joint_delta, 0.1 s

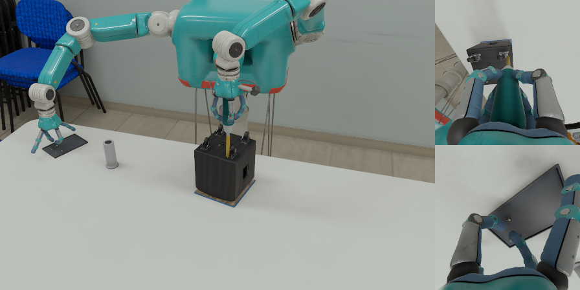R joints 21 86 -51 75 -83 58 104, 333 -655 786, 0 0 -100, 38 92 0, 11, tips 0 -12 111, 96 0 108, 0 13 111, -95 0 110. L joints 125 29 -119 73 -40 69 70, 512 70 1076, 1 0 -100, 93 38 1, 26, tips 0 20 122, 20 0 122, 0 -20 122, -21 0 122. Torso joints 460. Base. Camera 1589 264 1693, -82 -17 -55, -20 98 -1

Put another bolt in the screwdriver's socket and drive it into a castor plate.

R500500500500500500500501t500500500i500500500m500500500r499500499 L498499499501499497501485t501470479i458503463m503539469r540504467 B500500500
